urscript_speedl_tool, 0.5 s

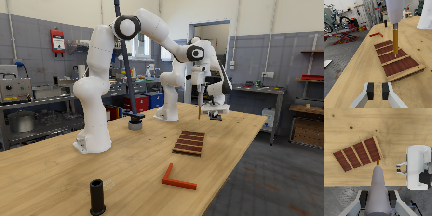R 245 155 1158, 1 100 1, 59 -1 81, 35. L 340 332 1218, -43 29 -85, -84 21 50, 14. Camera 464, 1 23 97, 100 -2 0

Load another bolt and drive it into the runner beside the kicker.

speedl(in_tool([0.147, -0.020, 0.073, 0.00, 0.00, 0.00]), a=5) # right
rq_move(177) # right
speedl(in_tool([-0.069, 0.031, -0.220, -0.39, -0.67, 1.02]), a=5) # left
rq_move(221) # left
